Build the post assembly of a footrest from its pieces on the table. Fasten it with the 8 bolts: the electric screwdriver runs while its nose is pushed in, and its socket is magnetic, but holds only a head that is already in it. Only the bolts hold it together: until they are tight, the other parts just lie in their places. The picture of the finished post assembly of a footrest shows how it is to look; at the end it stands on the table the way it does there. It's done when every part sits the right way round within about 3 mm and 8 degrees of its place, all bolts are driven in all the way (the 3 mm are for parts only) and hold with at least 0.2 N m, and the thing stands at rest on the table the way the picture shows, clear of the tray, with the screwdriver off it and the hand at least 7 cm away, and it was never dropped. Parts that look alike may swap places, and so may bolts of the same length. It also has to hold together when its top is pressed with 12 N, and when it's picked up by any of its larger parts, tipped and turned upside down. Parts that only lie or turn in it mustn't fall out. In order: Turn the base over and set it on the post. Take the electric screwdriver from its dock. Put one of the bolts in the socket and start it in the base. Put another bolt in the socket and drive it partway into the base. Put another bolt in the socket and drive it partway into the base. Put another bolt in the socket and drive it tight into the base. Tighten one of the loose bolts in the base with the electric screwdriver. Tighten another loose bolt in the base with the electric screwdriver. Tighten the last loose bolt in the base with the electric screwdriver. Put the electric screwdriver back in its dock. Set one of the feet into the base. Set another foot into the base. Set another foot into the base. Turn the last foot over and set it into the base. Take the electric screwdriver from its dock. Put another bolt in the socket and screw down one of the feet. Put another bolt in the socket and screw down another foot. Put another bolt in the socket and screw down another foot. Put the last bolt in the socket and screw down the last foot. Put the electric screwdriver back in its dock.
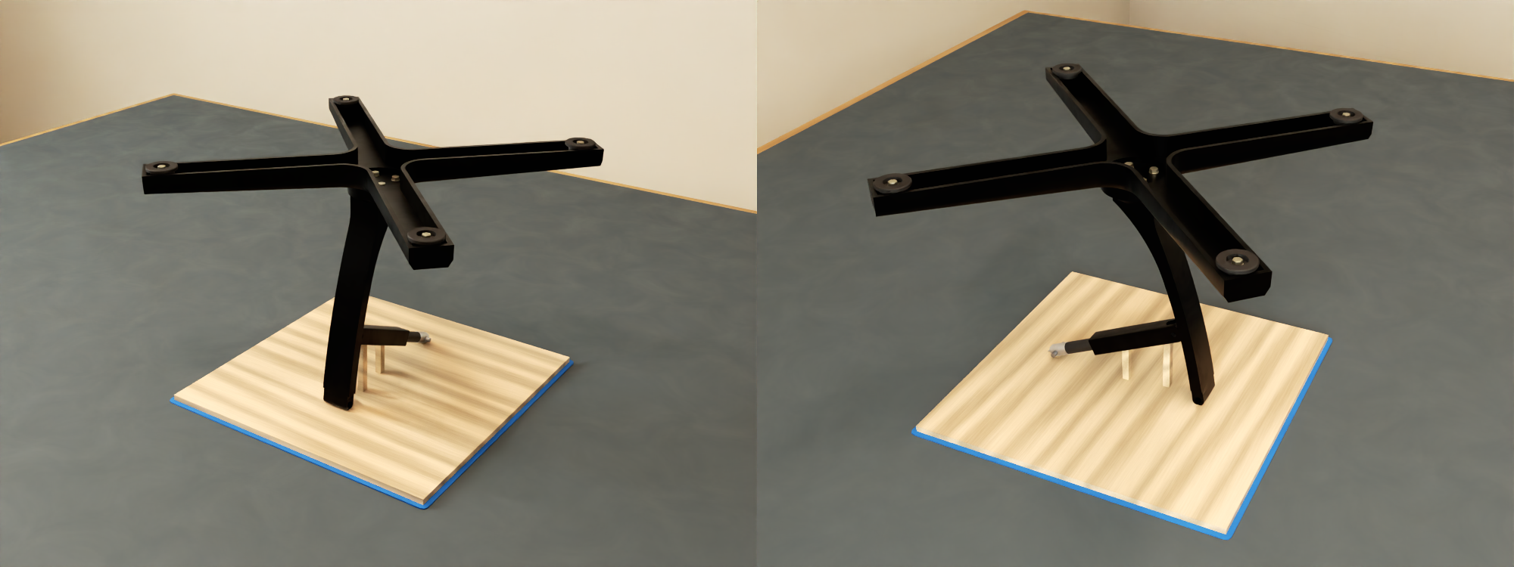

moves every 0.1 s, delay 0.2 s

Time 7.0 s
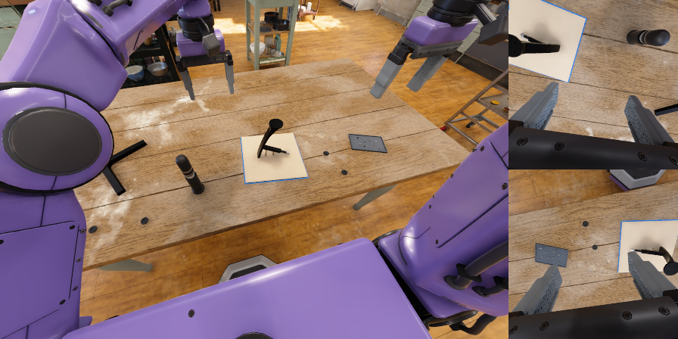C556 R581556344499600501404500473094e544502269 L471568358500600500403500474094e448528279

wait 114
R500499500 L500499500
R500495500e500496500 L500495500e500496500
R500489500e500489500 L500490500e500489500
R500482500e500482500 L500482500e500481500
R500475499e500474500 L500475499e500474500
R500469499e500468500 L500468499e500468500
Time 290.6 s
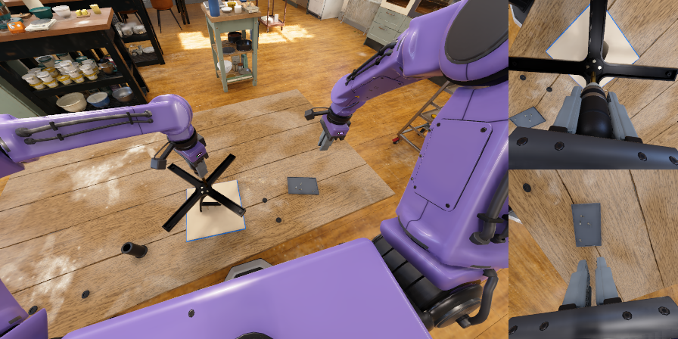C556 R563619358501600501491499600013e556511294 L455614327499600501424499564034e396539271

hold
hold
hold
hold
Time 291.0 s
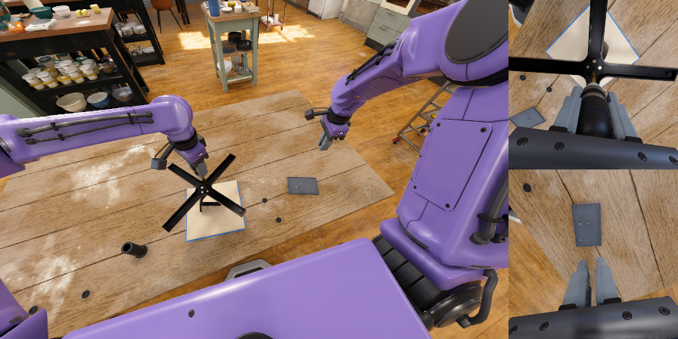C556 R563619358501600501491499600013e556511294 L455615327499600501424499564034e396539271

hold
hold
hold
hold
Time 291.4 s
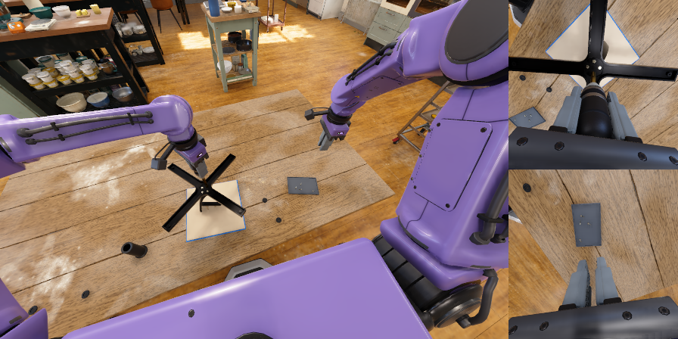C556 R563619358501600501491499600013e556511294 L455615327499600501424499564034e396539271

hold
hold
hold
hold
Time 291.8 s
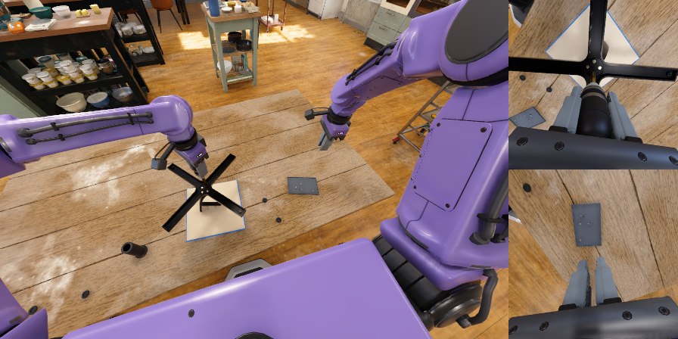C556 R563619358501600501491499600013e556511294 L455615327499600501424499564034e396539271

hold
hold
hold
hold
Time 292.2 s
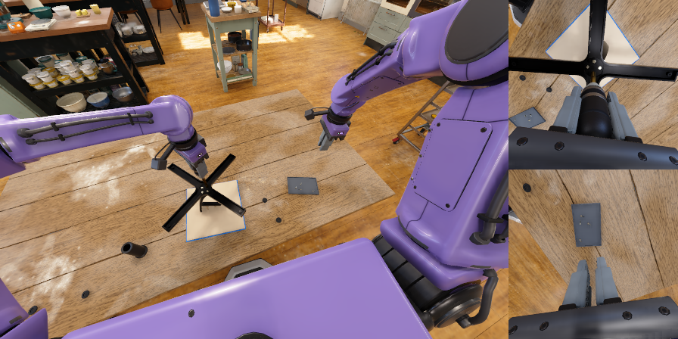C556 R563619358501600501491499600013e556511294 L455615327499600501424499564034e396539271

hold
hold
hold
hold
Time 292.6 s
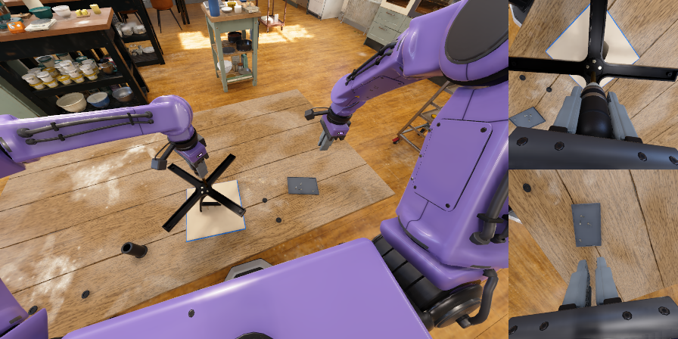C556 R563619358501600501491499600013e556511294 L455615327499600501424499564034e396539271

hold
hold
hold
hold
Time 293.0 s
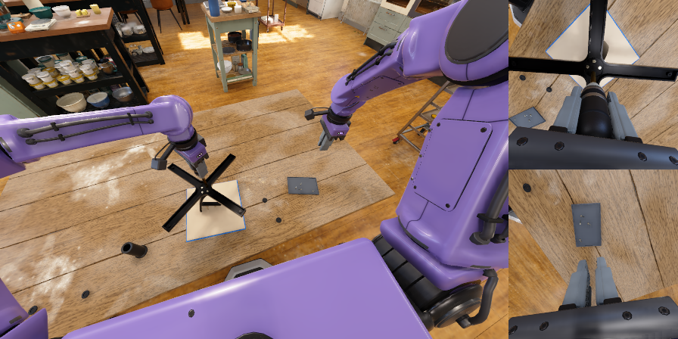C556 R563619358501600501491499600013e556511294 L455615327499600501424499564034e396539271

hold
hold
hold
hold
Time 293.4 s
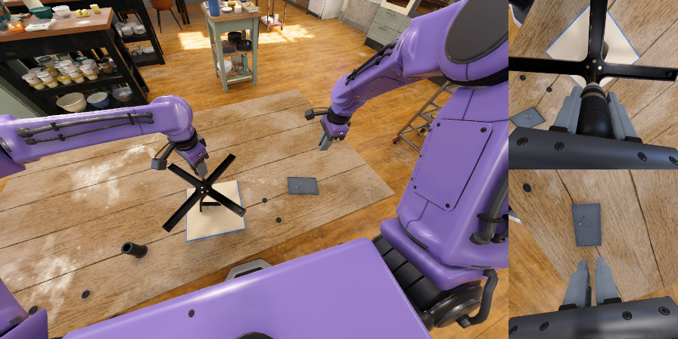C556 R563619358501600501491499600013e556511294 L455615327499600501424499564034e396539271

hold
hold
hold
hold
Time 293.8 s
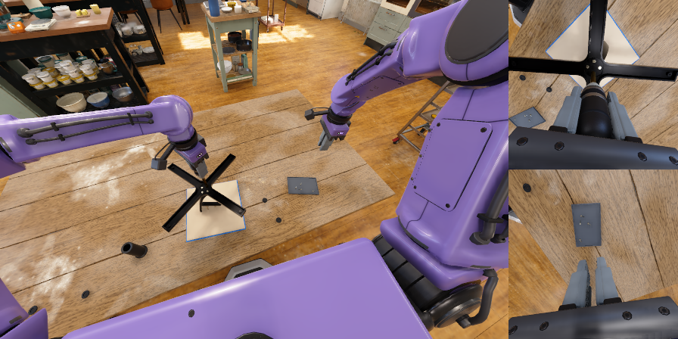C556 R563619358501600501491499600013e556511294 L455615327499600501424499564034e396539271

hold
hold
hold
hold
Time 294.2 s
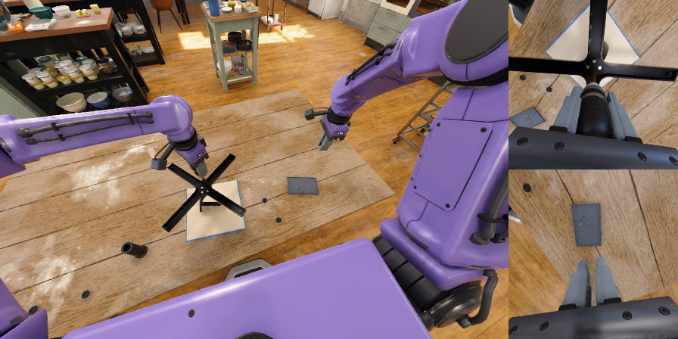C556 R563619358501600501491499600013e556511294 L455615327499600501424499564034e396539271

hold
hold
hold
hold
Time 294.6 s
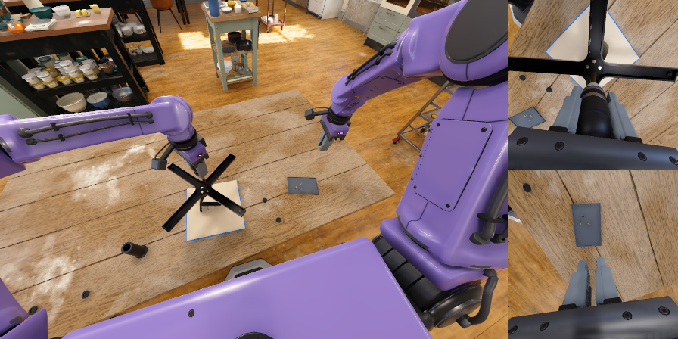C556 R563619358501600501491499600013e556511294 L455615327499600501424499565034e396539271

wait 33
L500501501
L500497501
L499486500
L498471499e500490492
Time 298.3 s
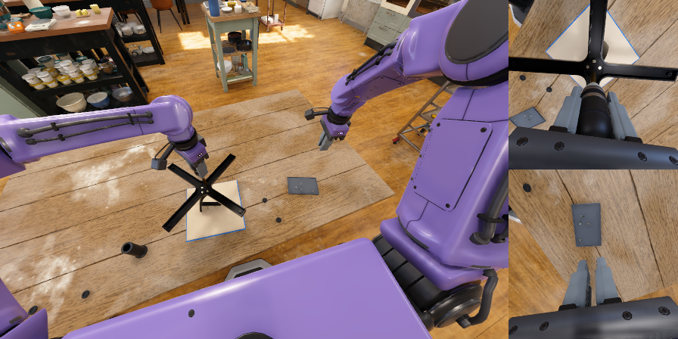C556 R563619358501600501491499600013e556511294 L455615327499600501424499565034e396539271

L489463492500498500500
L474467481500495500500
L461478471500492500500e470494461
L452488465500489500500
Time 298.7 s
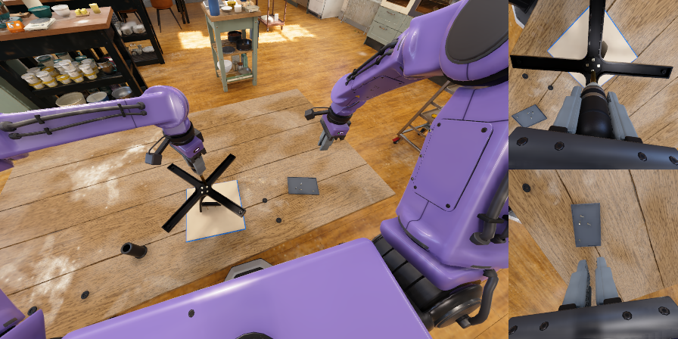C556 R563619358501600501491499600013e556511293 L452605325500600501422499563034e394535265

L448494462499488500500
L447498461499488500500e464512447
L447499460499488501500
L447500459499488501500
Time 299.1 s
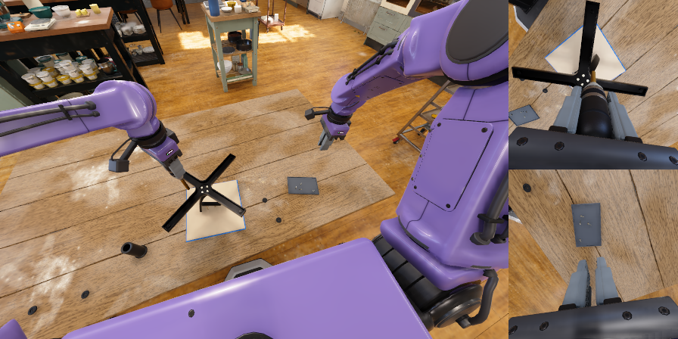C556 R563619358501600501491499600013e557511293 L439602315500600501416499554034e382536250

L446500459499488501500
L446500459499488500500e473536441
L446500460499488500500
L446500461499488500500
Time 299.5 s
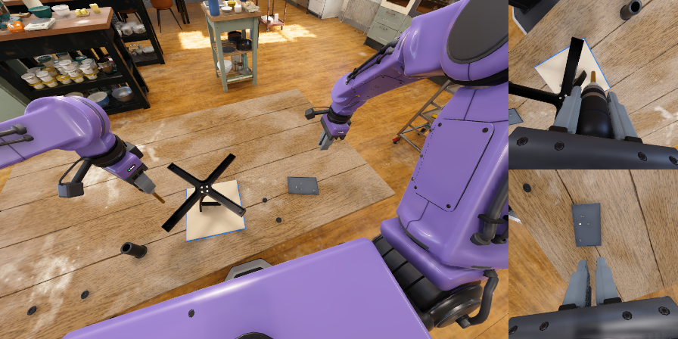C556 R563619358501600501491499600013e556510293 L419602301500600501409499541034e372544231

L446500461499489501500
L446500461499489501500
L447505461499489501500
L449512463499489501500e506567461
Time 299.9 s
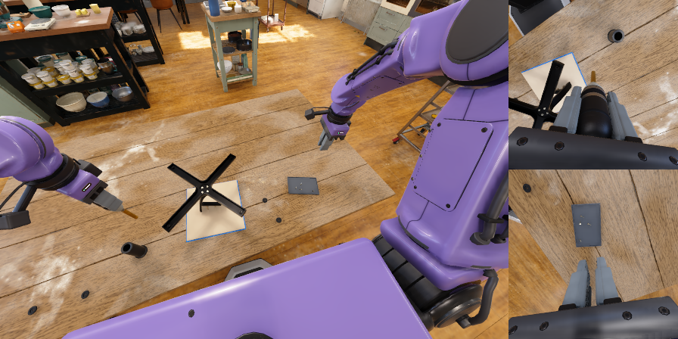C556 R563619358501600501491499600013e557511293 L402602289500600501404500529034e367562213

L460527470499491501500
L474544480499494501500
L487552488e512534478
L495551495
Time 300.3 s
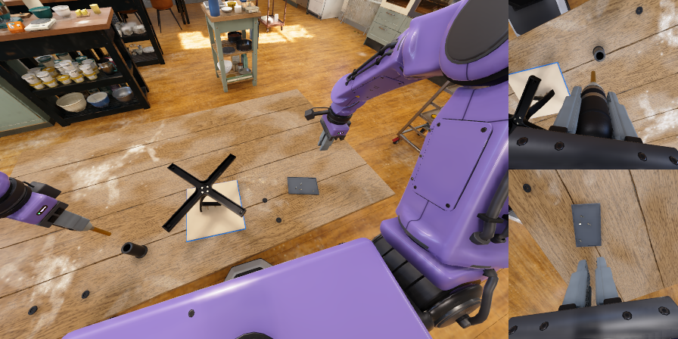C556 R563620358501600501491499600013e557511294 L389608280500600501402500520034e370583202

L499542498
L499531499
L500520499
hold
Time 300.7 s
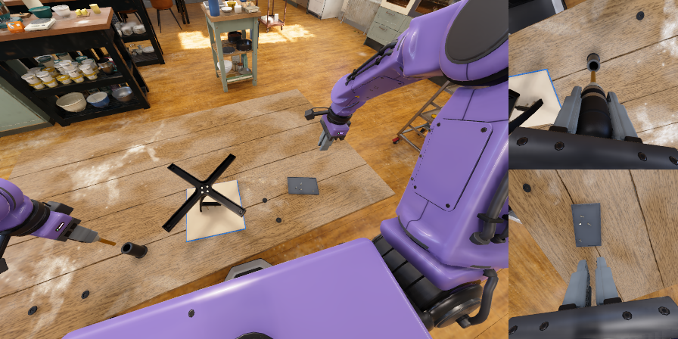C556 R563619358501600501491499600013e557511293 L386623278499600500402499518034e372589198

hold
hold
hold
L500499500
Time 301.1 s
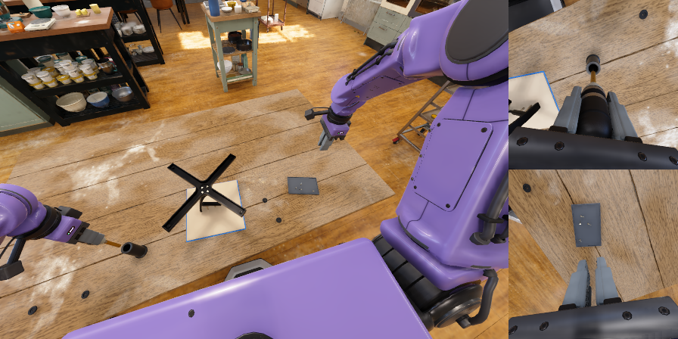C556 R563619358501600501491499600013e557511293 L386627278499600500402499518034e373591197

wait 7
L500503500
L500510500
L500520500
L500528501
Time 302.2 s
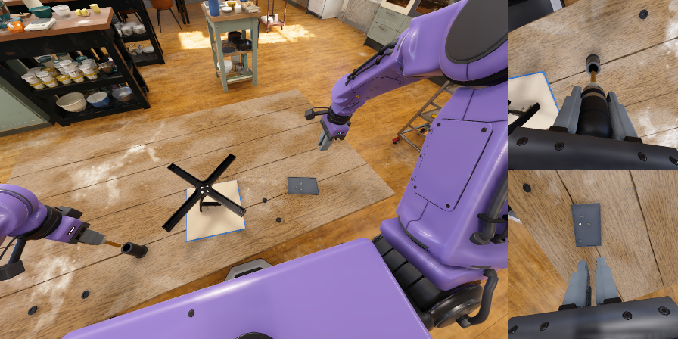C556 R563619358501600501491499600013e556511293 L386628278499600500402499518034e373591197

L501535501e507518496
L501538501
L501539501
L500539500e511522496
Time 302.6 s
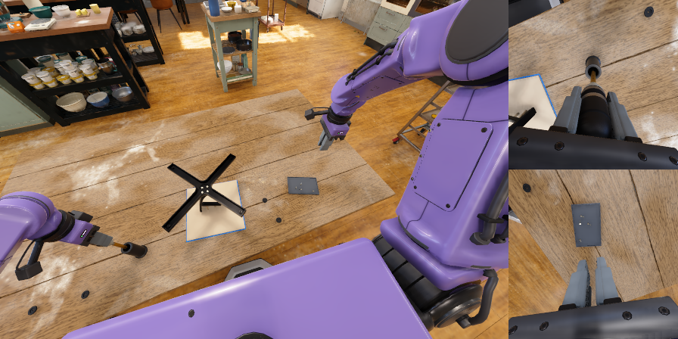C556 R563619358501600501491499600013e557511293 L386638278499600500402499518034e375596196

L500537500
L500534500
L500526500
L500519499
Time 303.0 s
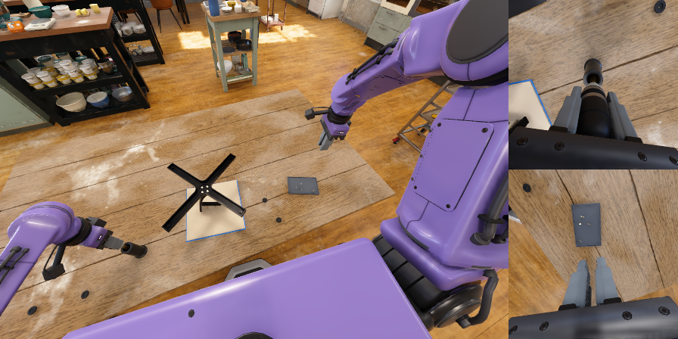C556 R563619358501600501491499600013e557510293 L386650278499600500402499518034e378602195

L500512499
hold
hold
hold
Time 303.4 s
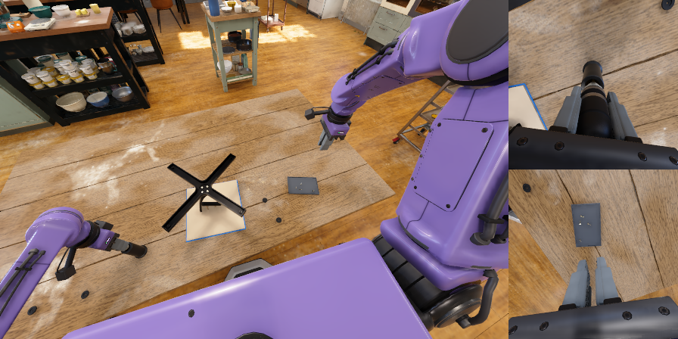C556 R563619358501600501491499600013e557511293 L386656278499600500402499518034e379604194

hold
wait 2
L500500500e503504499
L500501500
L500503500
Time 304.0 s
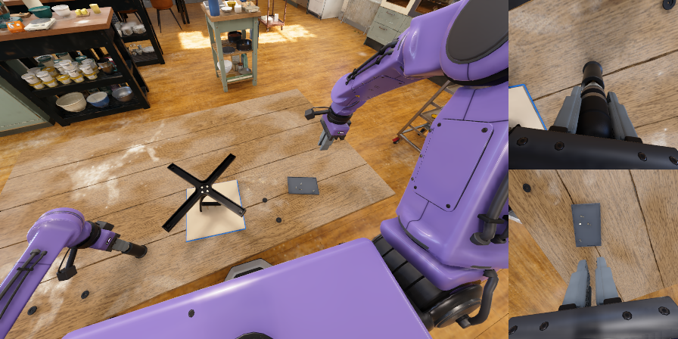C556 R563619358501600501491499600013e557511293 L386656278499600500402499518034e379604194

L500504500
L501505500
L501504500
L500504500
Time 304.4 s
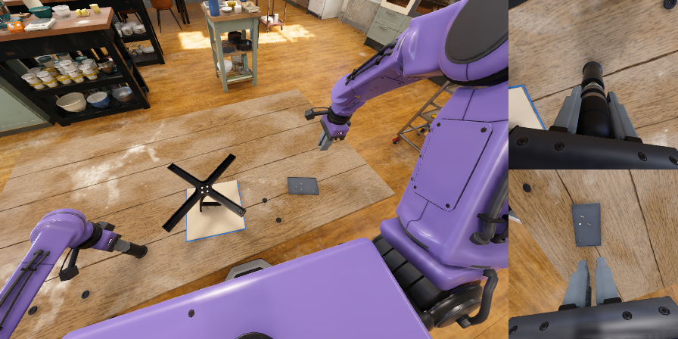C556 R563619358501600501491499600013e556511293 L386658278499600500402499518034e380606194

L500504500
L500504501
L500499501
hold
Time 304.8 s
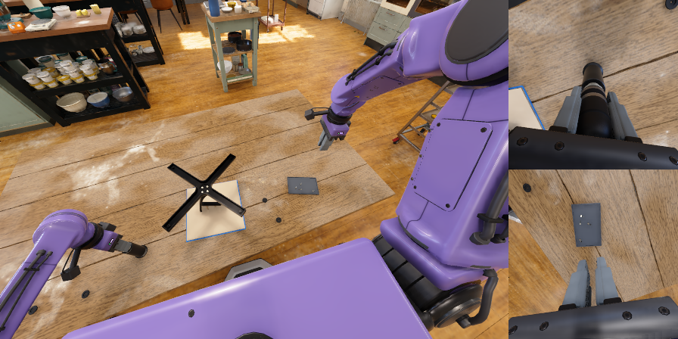C556 R563619358501600501491499600013e556511294 L386659278499600500402499518034e380606195

hold
hold
hold
hold
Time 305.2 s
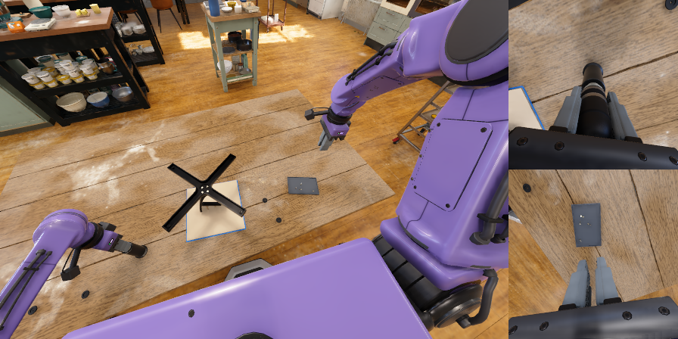C556 R563619358501600501491499600013e556511293 L386658278499600500402499518034e380605194

hold
L500500501501500500536
hold
hold
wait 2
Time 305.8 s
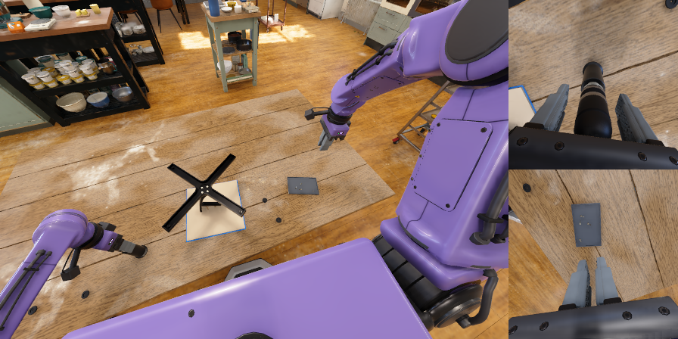C556 R563619358501600501491499600013e556511293 L386658278499600500402499518070e380606194

hold
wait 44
L500495499
L501486499
L500472499e492487501
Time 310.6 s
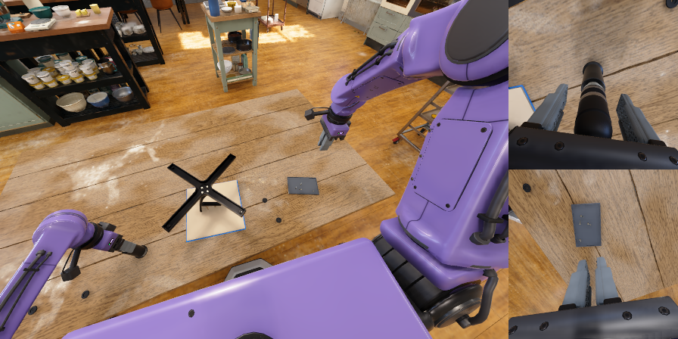C556 R563619358501600501491499600013e556511293 L386658278499600500402499518070e380606194

L500458500
L499448500500499500500e487476505
L498443499
L492449495499495500497
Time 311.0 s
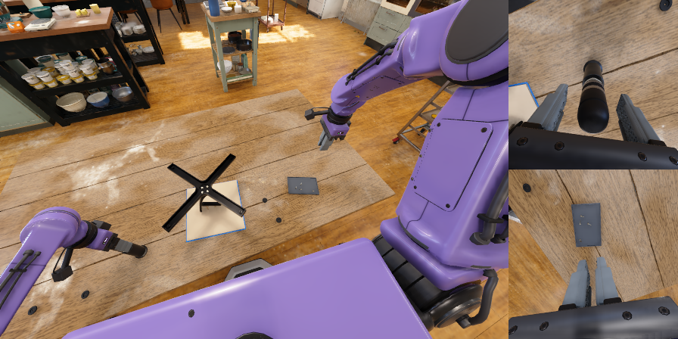C556 R563619358501600501491499600013e556511293 L386647278499600501402499518070e377600194

L482463489499489499507e499492494
L471479483499482499500
L464491479500477500500
L461497476500475500496
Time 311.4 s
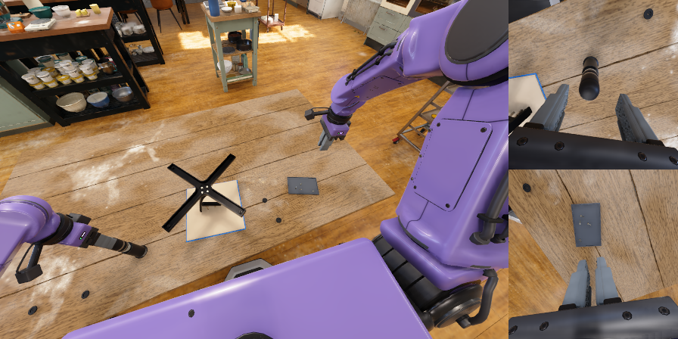C556 R563620358501600501491499600013e556511293 L382634276499600501401499511067e376596193

L460500475499475500500
L460500476499475500496e512507485
L460500477499475500500
L460501477500474500500
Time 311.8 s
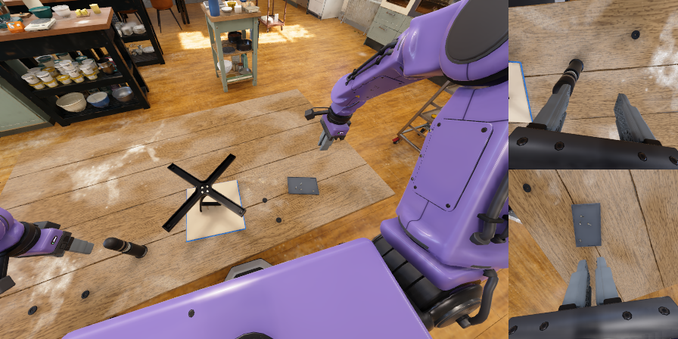C556 R563619358501600501491499600013e556511293 L369633268500600500402500481060e380599187

L460501476500474500500
L460501476500474500496e506503492
L460501476499475501500
L460501476499475501497
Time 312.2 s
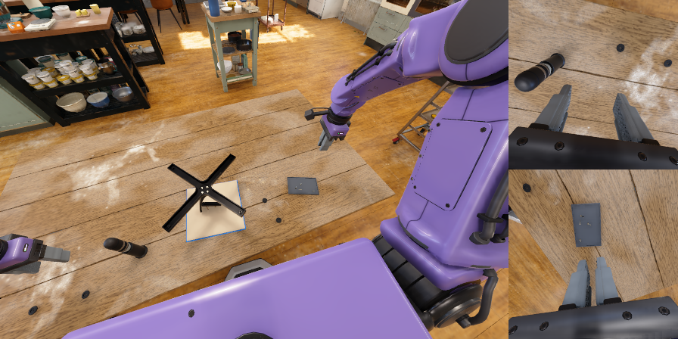C556 R563620358501600501491499600013e557511293 L356633261500600501411500454056e383600184

L460500477499475501500e501500498
L460500478500475500500
L460500478500475500500
L460500477500475500496
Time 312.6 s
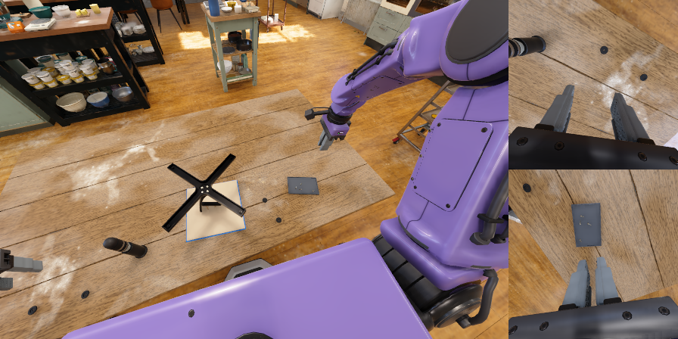C556 R563619358501600501491499600013e556511293 L343633254500600500427500431053e383600183

L460500476500475501500e497498503
L460500476500475501497
L461499476500475501500
L461500476500475500500e494495507
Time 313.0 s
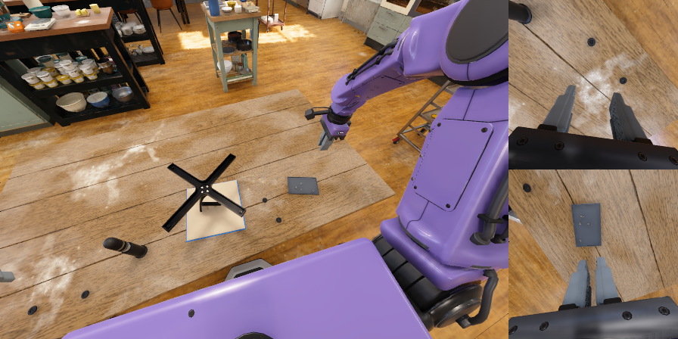C556 R563619358501600501491499600013e556511293 L330633246500600500449500414046e382599184

L461501476500475500500
L462507478500476500496
L465519480499478501500
L471531485499482501500e496506510
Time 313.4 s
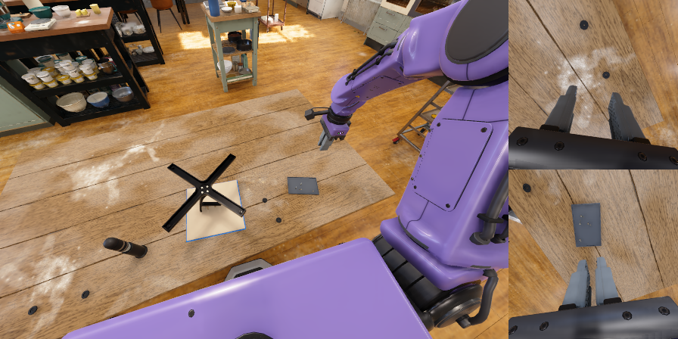C556 R563620358501600501491499600013e556511293 L317634239501600500475501403042e380597186

L481541490500488501500
L489548495500493501500
L496551497e506517504
L499552498
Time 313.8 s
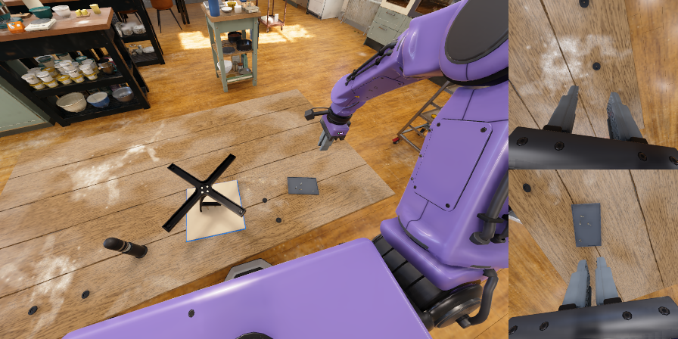C556 R563619358501600501491499600013e557511293 L310645235501600500491500400042e379598189

L500553500e506518506
L500553501
L501553501e505517509
L501550502
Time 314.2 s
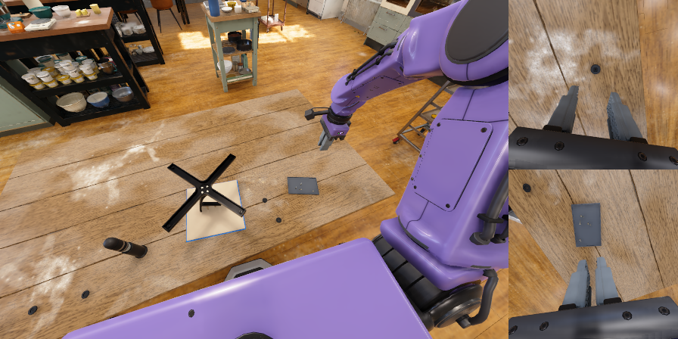C556 R563619358501600501491499600013e556511293 L309662234501600499492500400042e381604191

L502545501e501507507
L502537501
L501527500
L501517500
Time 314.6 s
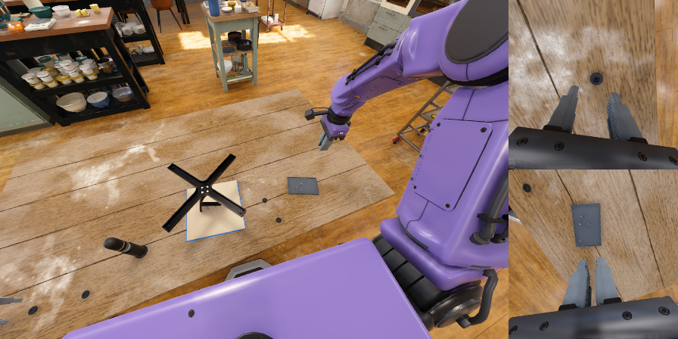C556 R563620358501600501491499600013e557511293 L309677234500600499492499400042e381607193

hold
hold
hold
hold
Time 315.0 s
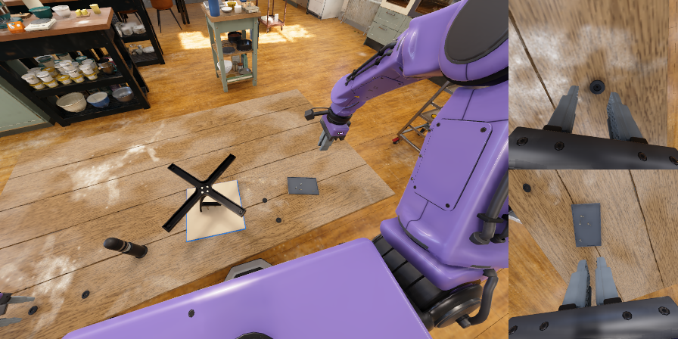C556 R563620358501600501491499600013e557511293 L310681234500600500492500400042e381607194

hold
L500500500
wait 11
L501502499
L502504498
L503506497
L503507497
